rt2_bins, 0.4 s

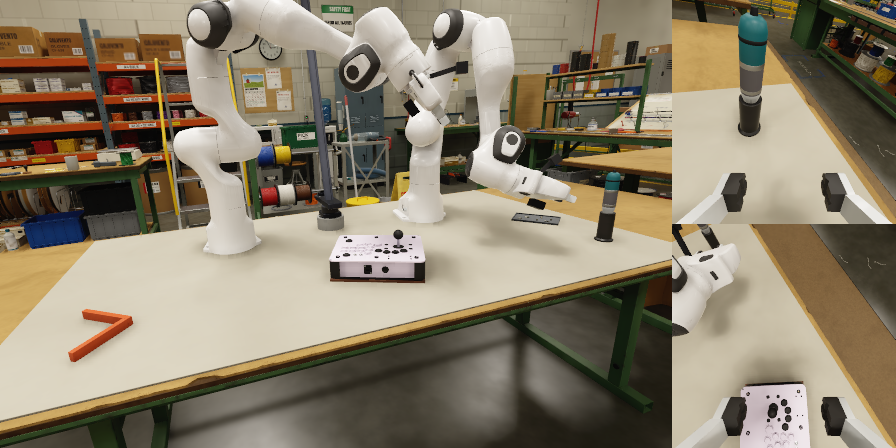R 511 129 1143, 29 50 -82, 87 -50 0, 56. L 497 544 903, 45 81 -37, 89 -40 21, 56. Camera 1278 -384 1172, -91 29 -29, 32 95 -5

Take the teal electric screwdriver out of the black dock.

0 128 128 128 128 128 128 76 113 180 125 177 147 114 76
